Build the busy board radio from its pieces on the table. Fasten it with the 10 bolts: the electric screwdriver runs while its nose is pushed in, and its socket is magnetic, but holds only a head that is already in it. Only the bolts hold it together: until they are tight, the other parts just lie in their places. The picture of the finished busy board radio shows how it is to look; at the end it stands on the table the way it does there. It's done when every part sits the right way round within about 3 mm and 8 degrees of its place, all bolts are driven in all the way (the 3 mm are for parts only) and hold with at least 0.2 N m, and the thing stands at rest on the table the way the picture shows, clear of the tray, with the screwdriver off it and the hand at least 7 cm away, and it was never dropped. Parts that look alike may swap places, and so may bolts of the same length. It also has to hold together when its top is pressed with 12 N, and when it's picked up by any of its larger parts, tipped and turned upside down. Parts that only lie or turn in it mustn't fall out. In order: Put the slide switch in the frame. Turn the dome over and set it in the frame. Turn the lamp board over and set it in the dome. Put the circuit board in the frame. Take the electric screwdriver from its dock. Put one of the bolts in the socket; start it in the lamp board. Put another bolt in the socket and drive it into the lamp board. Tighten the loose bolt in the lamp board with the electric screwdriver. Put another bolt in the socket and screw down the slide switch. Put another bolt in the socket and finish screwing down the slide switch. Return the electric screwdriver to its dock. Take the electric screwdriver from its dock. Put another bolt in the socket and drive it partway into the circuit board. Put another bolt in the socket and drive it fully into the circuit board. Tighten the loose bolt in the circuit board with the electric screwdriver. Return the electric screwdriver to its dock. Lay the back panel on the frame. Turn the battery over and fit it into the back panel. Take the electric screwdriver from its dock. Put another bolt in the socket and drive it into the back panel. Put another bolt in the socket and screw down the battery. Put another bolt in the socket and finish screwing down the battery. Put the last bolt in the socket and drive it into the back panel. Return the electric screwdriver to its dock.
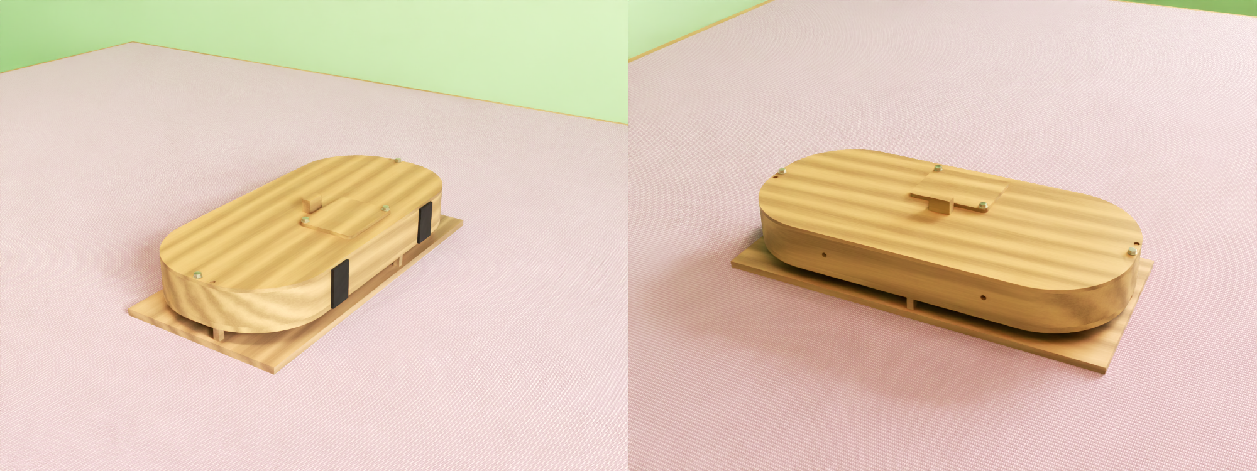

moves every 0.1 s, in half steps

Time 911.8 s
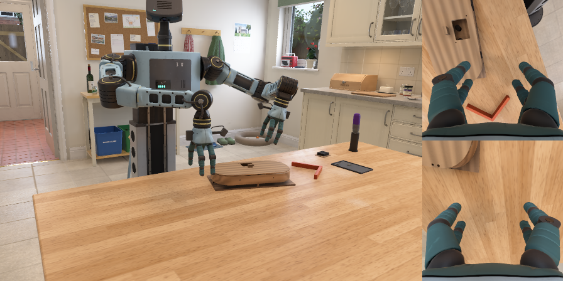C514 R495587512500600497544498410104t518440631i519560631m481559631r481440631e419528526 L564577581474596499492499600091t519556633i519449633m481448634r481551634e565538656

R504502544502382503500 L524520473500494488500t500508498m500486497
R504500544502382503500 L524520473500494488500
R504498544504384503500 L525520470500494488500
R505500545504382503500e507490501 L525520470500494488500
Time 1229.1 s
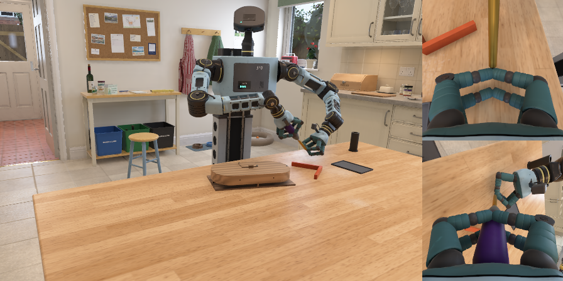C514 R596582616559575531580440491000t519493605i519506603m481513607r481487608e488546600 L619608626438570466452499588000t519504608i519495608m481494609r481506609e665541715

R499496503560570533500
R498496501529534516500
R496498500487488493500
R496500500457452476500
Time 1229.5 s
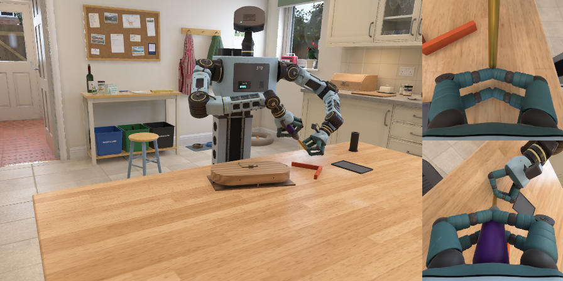C514 R597582617558575532581449470000t519493605i519506603m481513607r481487608e489547601 L619608626438570466452499588000t519504608i519495608m481494609r481506609e665541715

R496500500440432467500
R498500501440432467500
R498498501457452476500e494490494 Li500504498
R497498502 Li500504497m500505496r500495496
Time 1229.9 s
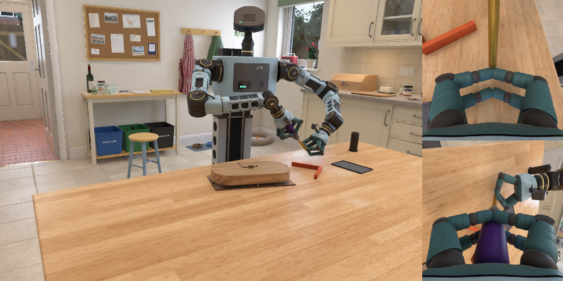C514 R596582616560574529573434517000t519493605i519506603m481513607r481487608e487547600 L619608626438570466452499588000t519504609i519495609m481494609r481506609e665541715

R496496500 Lm500505497r500495497
R496494500 Lm500504497r500496497
R496494500500500500500
hold
hold
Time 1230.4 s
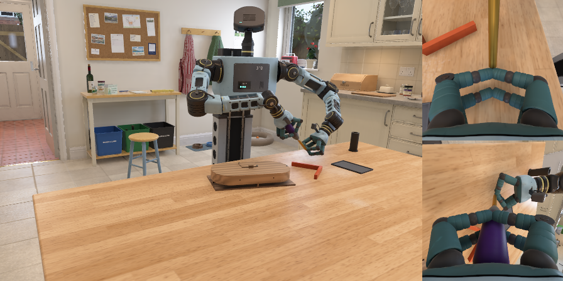C514 R596582616560574529572434519000t519493605i519506603m481513607r481487608e487546600 L618608626438570466452499588000t519504609i519495609m481494609r481506609e665541715

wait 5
R498496501
R498498501
R499498503
R499500503
hold
R498500501
L496498500t500499499i500502498m500503498r500497498
Lt500499500i500501500m500501500r500499500
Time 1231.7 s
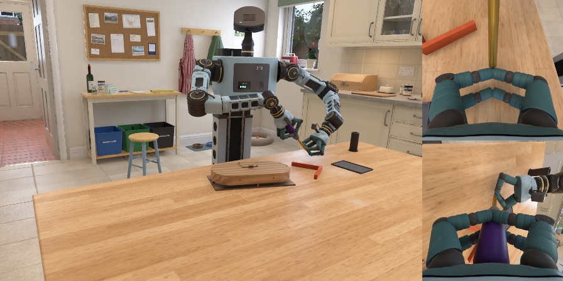C514 R596582616560574529572434519000t519493605i519506603m481513607r481487608e487546600 L619608626438570466452499588000t519504609i519495609m481494609r481506609e665541715

Lt500502500i500498500m500498500r500502500
Lt500504500i500496500m500496500r500504500
Lt500508500i500493500m500493500r500507500
Lt500507500i500492500
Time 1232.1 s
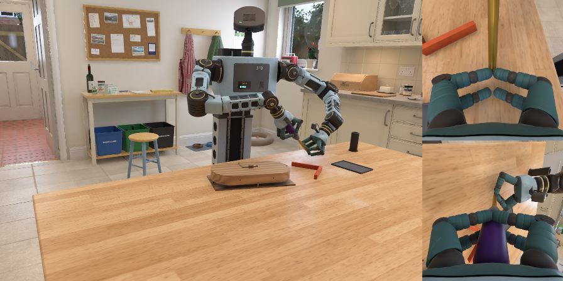C514 R597582616560574529572434519000t519493605i519506603m481513607r481487608e487546600 L618608626438570466452499588003t519510609i519491609m481489609r481511609e665541715

R497498502 Lm500496500r500504500
Li500497500
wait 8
R496496500
R495492498
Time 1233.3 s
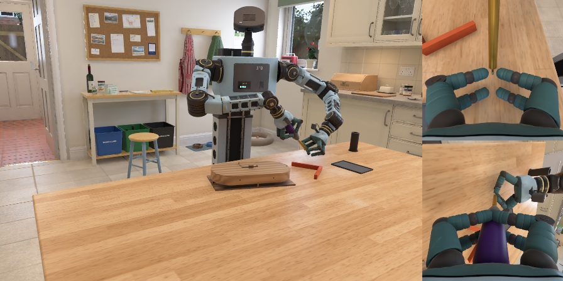C514 R596582616561574529572434519000t519493605i519506603m481513607r481487608e487546600 L618608626438570466452499588010t519513609i519487609m481487609r481513609e665541715

R491488496
R487484493
R483482494
R483480494
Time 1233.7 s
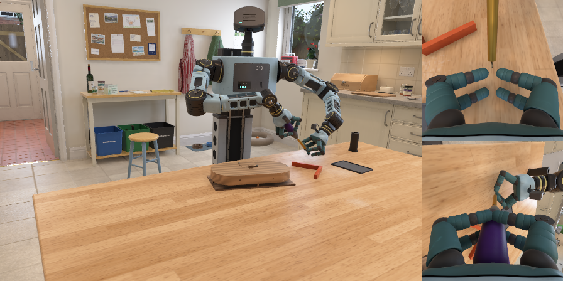C514 R595580615561574529572434519000t519493605i519506603m481513607r481487608e486545600 L618608626438570466452499588010t519513609i519487609m481487609r481513609e665541715

R484484495
R489490497
R493494499
hold
hold
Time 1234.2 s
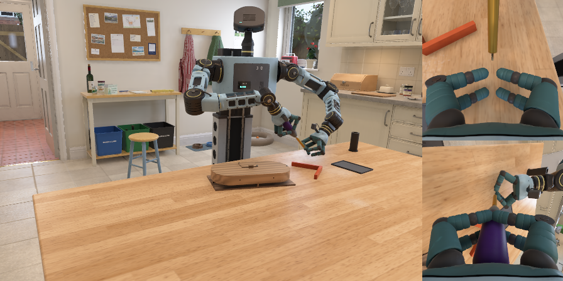C514 R593579614561574529572434519000t519493605i519506603m481513607r481487608e484544599 L618608626438570466452499588010t519513609i519487609m481487609r481513609e665541715

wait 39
R496496500 L499498503
R490492494499500503500 L505492504499500498500
R479484487498502505500 L510482506498504497500m500501499r500499499
R464470472500506512500 L524462505499512489500t500498499i500503499m500504498r500496498
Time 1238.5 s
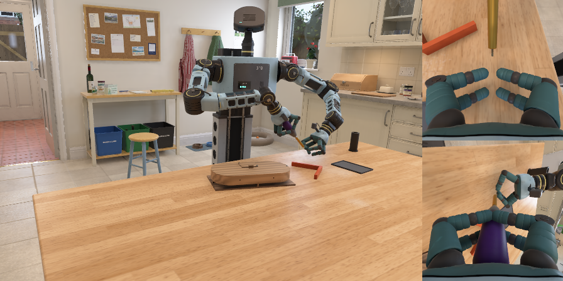C514 R592578613560575529573435519000t519493605i519506603m481513607r481487608e483543599 L619607627438571466452500588010t519513609i519487609m481487609r481513609e666540715

R447458459500508516500 L535442505501522481500t500496498i500506497m500506496r500493496
R428448446501512522500 L552416498502536471500t500495497i500508495m500508495r500492495
R414444433499514526500 L564398492504548463500t500501501i500499501m500499501r500502501
R404446428498516529500 L572384485506560458500
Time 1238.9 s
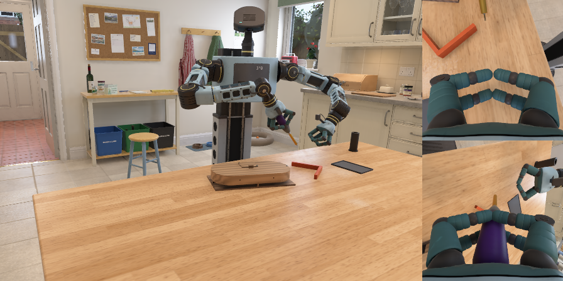C514 R581570604553581525581443514000t519493605i519506603m481513607r481487608e477537597 L628595627444580477469505595000t519509607i519492606m481493606r481507606e669533713

R399454422498516529500 L574384484508566457500
R396472421498516529500e453454501 L567394485508564461500m500497502
R395484419498518529500 L557410487509556467500r500501501
R396494421496518530500 L542434490508542477500
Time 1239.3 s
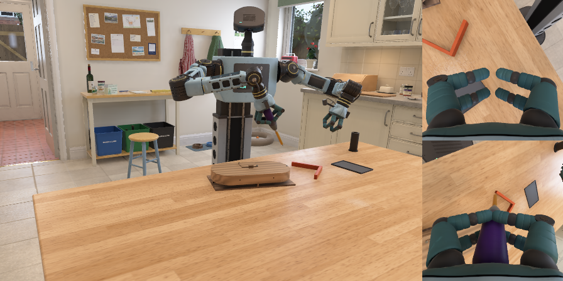C514 R564565591541589519590457506000t519493605i519506603m481513607r481487608e469529598 L640577624459591498506505600008t519512609i519488609m481488609r481512609e669537701

R398494420496518530500 L528456493507528484500
R397496418493518529500 L515476498
R393496416493518529500
R388496414493520529500
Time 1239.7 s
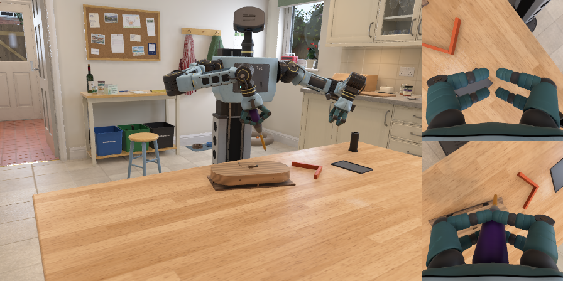C514 R548564578529595514596471498000t519493605i519506603m481513607r481487609e463525599 L644572623465594506519501598008t519512609i519488609m481488609r481512609e669537695

R386496415492520527500e475474509
R388494419491520528500
R389494420490520526500
R391494417490520526500
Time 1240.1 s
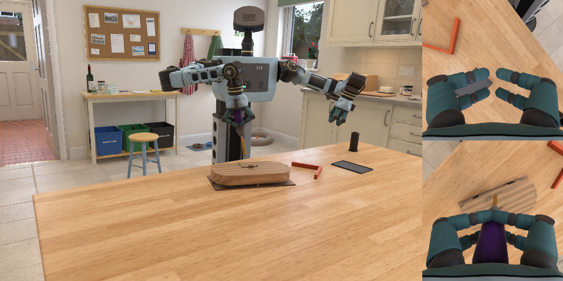C514 R527564562513599506598487486000t519493605i519506603m481513607r481487609e458521601 L644572623466594506519501598008t519512609i519488609m481488609r481512609e669537695

R393494416490520526500
R399498419489518525500
R410500429489516522500
R428508446490514519500
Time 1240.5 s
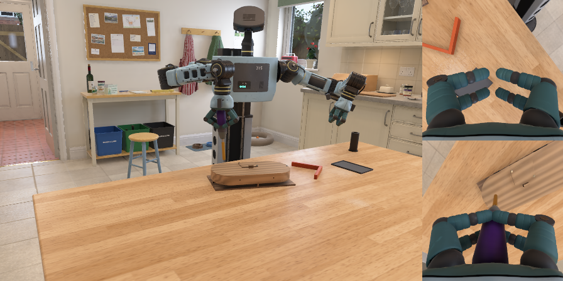C514 R509564548500600500597500476000t519493605i519506603m481513607r481487609e457520602 L644572623466594506519501598008t519512609i519488609m481488609r481512609e669537695

R448512460492510514500
R469514478494506510500
R487512489
hold
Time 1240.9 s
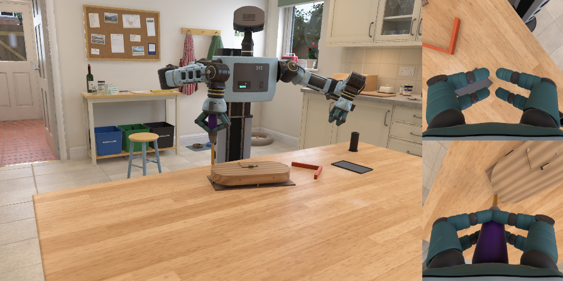C514 R503566542494600498596505472000t519493605i519506603m481513607r481487609e458520601 L644572623466594506519501598008t519512609i519488609m481488609r481512609e669537695

hold
R499498503
hold
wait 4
R499498507
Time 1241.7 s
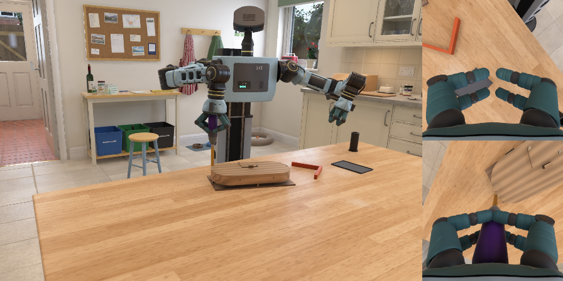C514 R503567542493600497596506472000t519493605i519506603m481513607r481487609e458520601 L644572623466594506519501598008t519512609i519488609m481488609r481512609e669537695

R501498511
R501502513
R502504512
R500506509
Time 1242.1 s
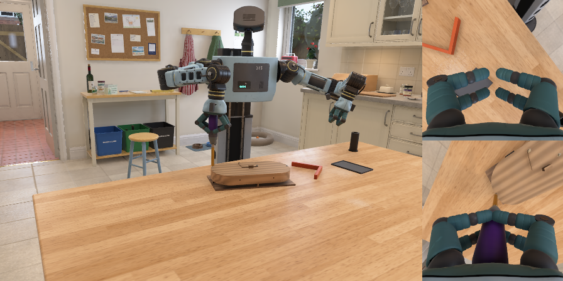C514 R503567543493600497596506472000t519493605i519506603m481513607r481487609e457520602 L644572623466594506519501598008t519512609i519488609m481488609r481512609e669537695

R499506507
R499504503
R499504503
R500502500
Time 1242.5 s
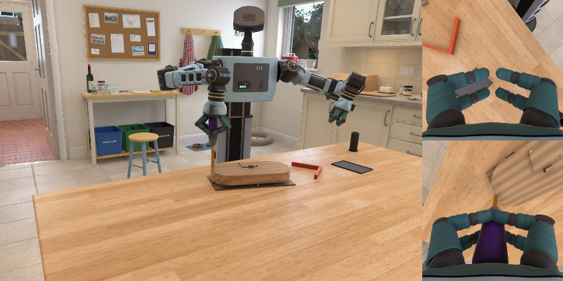C514 R503569544493600497596506472000t519493605i519506603m481513607r481487609e457521602 L644572623466594506519501598008t519512609i519488609m481488609r481512609e669537695

hold
hold
hold
hold
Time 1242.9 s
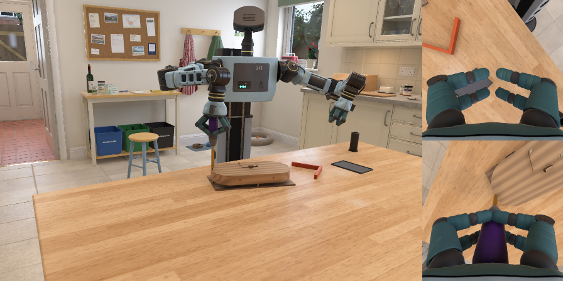C514 R503569544493600497596506472000t519493604i519506603m481513607r481487609e457521602 L644572623466594506519501598008t519512609i519488609m481488609r481512609e669537695

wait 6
R501500502
R501502502
hold
hold
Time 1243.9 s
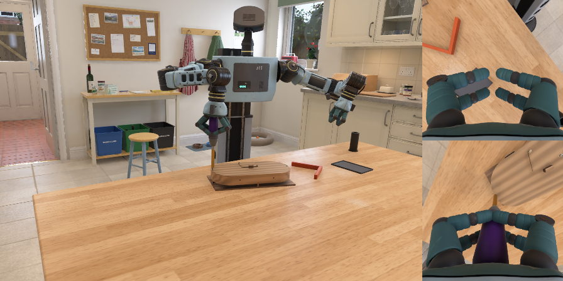C514 R503569544493600497596506472000t519493604i519506603m481513607r481487608e457521602 L644572623466594506519501598008t519512609i519488609m481488609r481512609e669537695

hold
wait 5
R498500501
R498498501
R498496501
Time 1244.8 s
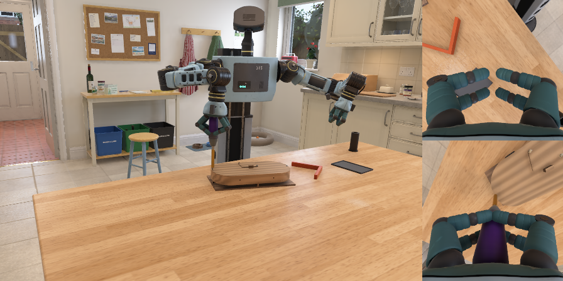C514 R503569544493600497596506472000t519493604i519506603m481513607r481487609e457521602 L644572623466594506519501598008t519512609i519488609m481488609r481512609e669537694

R499496503
hold
R498496505
R498498505
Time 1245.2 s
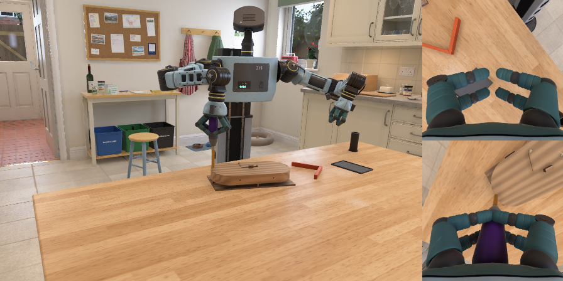C514 R503569544493600497596506472000t519493604i519506603m481513607r481487609e457521602 L644572623466594506519501598008t519512609i519488609m481488609r481512609e669537695

R499500503
R501502502
hold
hold
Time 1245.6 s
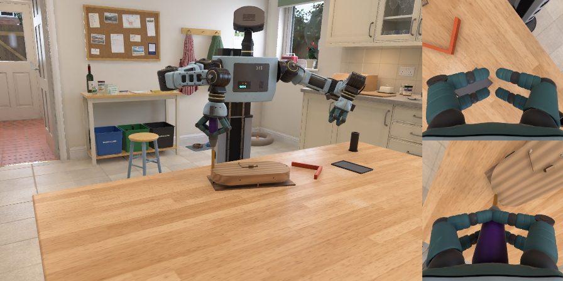C514 R503570544493600497596506472000t519493604i519506603m481513607r481487609e457521602 L644572623466594506519501598008t519512609i519488609m481488609r481512609e669537695

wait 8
R500498504
hold
R499500503
hold
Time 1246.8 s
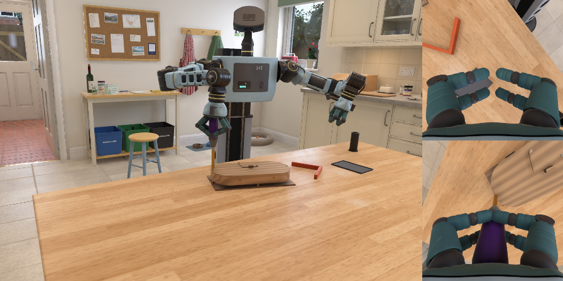C514 R503570544493600497596506472000t519493605i519506603m481513607r481487609e457521602 L644572623466594506519501598008t519512609i519488609m481488609r481512609e669537695

R499498503
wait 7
R499498503
R499500503
Re503494498
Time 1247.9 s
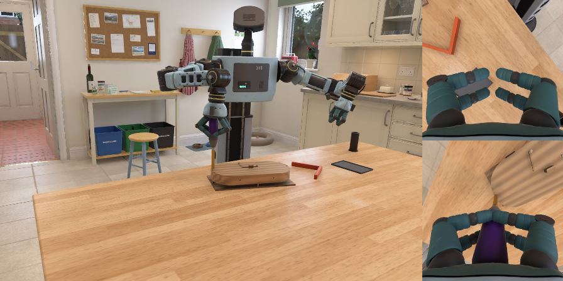C514 R503571544493600497596506472000t519493605i519506603m481513607r481487609e457522602 L644572623466594506519501598008t519512609i519488609m481488609r481512609e669537695

R497500504
R497498506
R498498508
hold
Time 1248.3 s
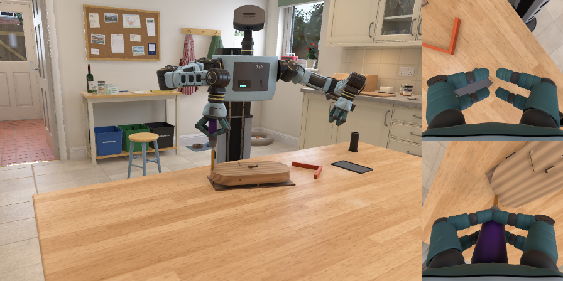C514 R503571544493600497596506472000t519493605i519506603m481513607r481487609e456521603 L644572623466594506519501598008t519512609i519488609m481488609r481512609e668536695

R501498502
R503498496
R504498495
R503498494
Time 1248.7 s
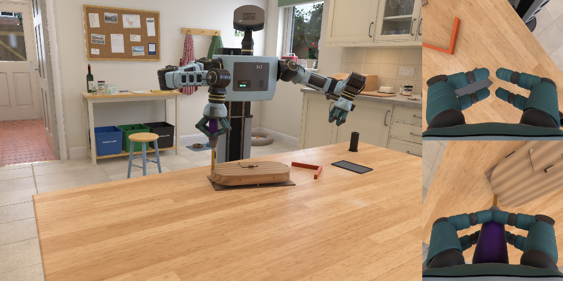C514 R503571544493600497596506472000t519493604i519506603m481513607r481487609e457521602 L644572623466594506519501598008t519512609i519488609m481488609r481512609e669536695

hold
hold
R497498504
R497498506
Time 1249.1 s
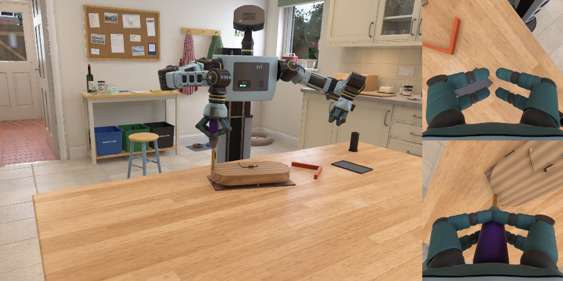C514 R503571543493600497596506472000t519494604i519506603m481513607r481487609e457521602 L644572623466594506519501598008t519512609i519488609m481488609r481512609e668536695

R495498507
R493498504
hold
hold
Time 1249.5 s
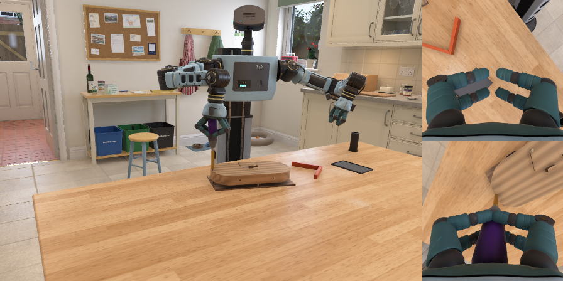C514 R503571544493600497596506472000t519494604i519506603m481513607r481487609e456521602 L644572623466594506519501598008t519512609i519488609m481488609r481512609e668536695

R499498503i500493495
R502498503
R505498504
R509500504
hold
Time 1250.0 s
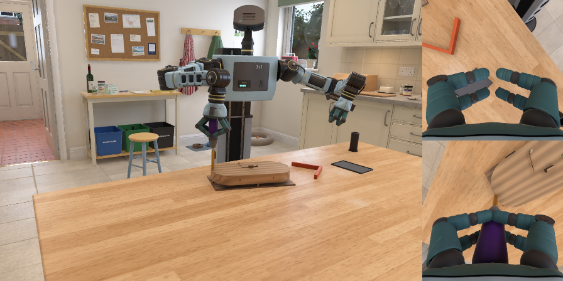C514 R503571544493600497596506471000t519493605i519506603m481513607r481487609e457521602 L644572623466594506519501598008t519512609i519488609m481488609r481512609e668536695

hold
R498498501
R496498500
R494498501
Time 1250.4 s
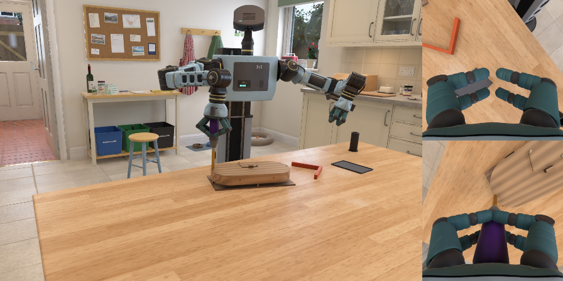C514 R504571544493600497596506472000t519493605i519506603m481513607r481487609e457521602 L644572623466594506519501598008t519512609i519488609m481488609r481512609e668536695

R495500503
R497500504
R500502504
hold
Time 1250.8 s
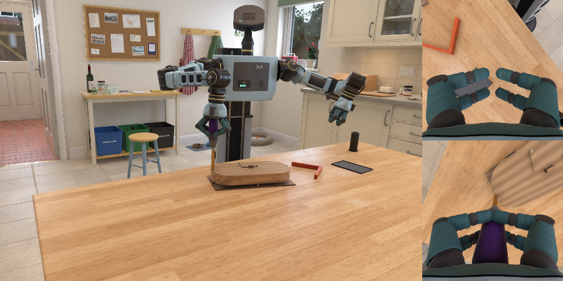C514 R503571544493600497596506472000t519493605i519506603m481513607r481487609e457521602 L644572623466594506519501598008t519512609i519488609m481488609r481512609e668536695

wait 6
R499504503
hold
R498506501
hold
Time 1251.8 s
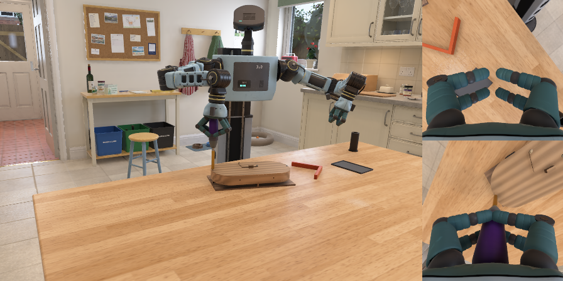C514 R503571544493600497596506472000t519493605i519506603m481513607r481487609e457521602 L644572623466594506519501598008t519512609i519488609m481488609r481512609e668536695

hold
R499506503
hold
hold
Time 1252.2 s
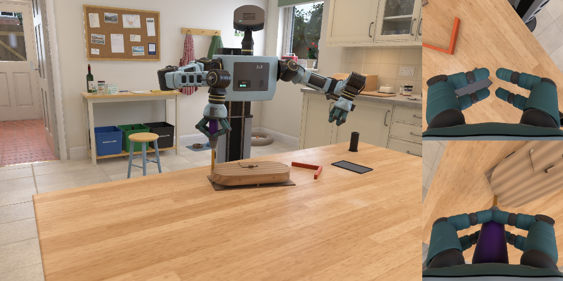C514 R503571544493600497596506472000t519493604i519506603m481513607r481487609e457521602 L644572623466594506519501598008t519512609i519488609m481488609r481512609e668536695

hold
hold
R498506501
hold
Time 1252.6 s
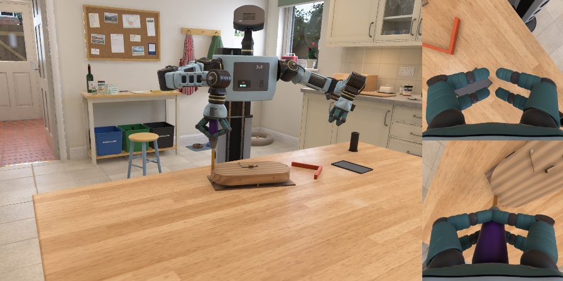C514 R503571544493600497596506472000t519493604i519506603m481513607r481487609e457521602 L644572623466594506519501598008t519512609i519488609m481488609r481512609e668536695

hold
R499506503
hold
hold
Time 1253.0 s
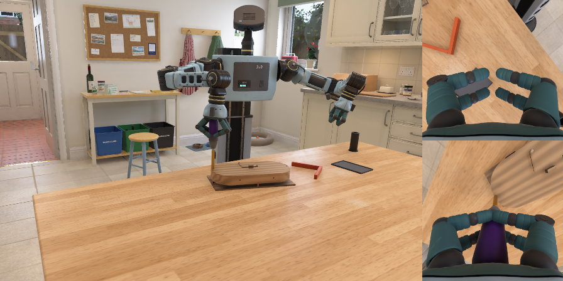C514 R503572544493600497596506472000t519493604i519506603m481513607r481487609e457521602 L644572623466594506519501598008t519512609i519488609m481488609r481512609e668536695

R498506501
hold
hold
R499506503
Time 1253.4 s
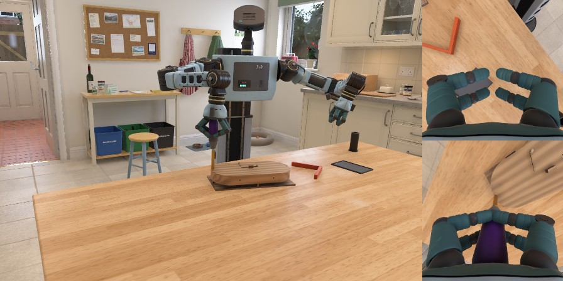C514 R503572544493600497596506472000t519493604i519506603m481513607r481487609e457521602 L644572623466594506519501598008t519512609i519488609m481488609r481512609e668536695

hold
hold
hold
Re515556503
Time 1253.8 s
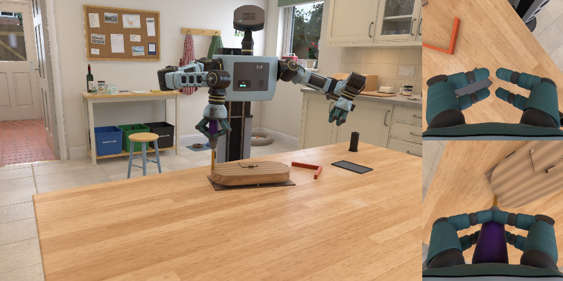C514 R503572544493600497596506472000t519493604i519506603m481513607r481487609e457521602 L644572623466594506519501598008t519512609i519488609m481488609r481512609e668536695

R498506501
hold
hold
R499506503
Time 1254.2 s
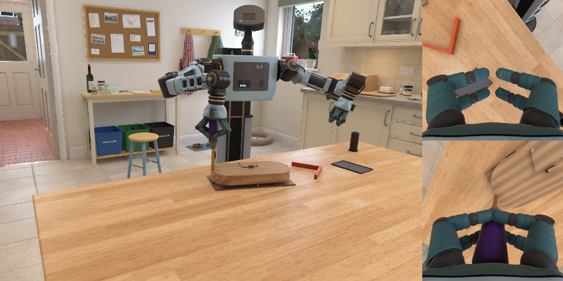C514 R503572544493600497596506471000t519494604i519506603m481513607r481487609e458528603 L644572623466594506519501598008t519512609i519488609m481488609r481512609e668536695

R499506503
hold
hold
hold
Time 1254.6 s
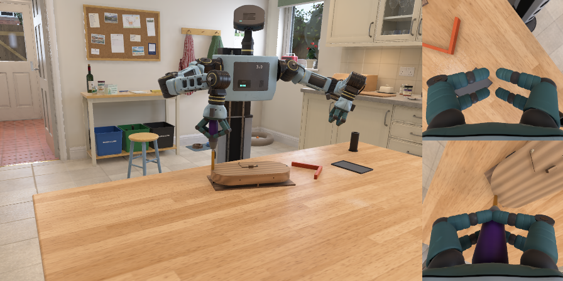C514 R503572544493600497596506471000t519494604i519506603m481513607r481487609e458528603 L644572623466594506519501598008t519512609i519488609m481488609r481512609e668536695

R498506501
hold
hold
R499506503
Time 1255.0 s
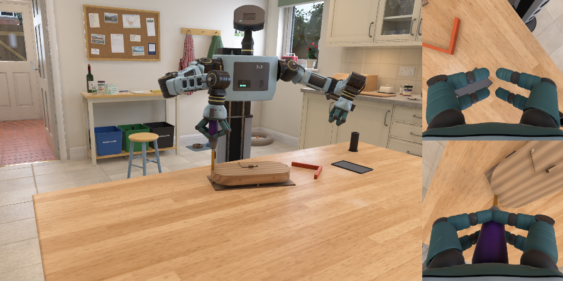C514 R503572544493600497596506471000t519494604i519506603m481513607r481487609e458528603 L644572623466594506519501598008t519512609i519488609m481488609r481512609e668536695

hold
R499506503
hold
hold
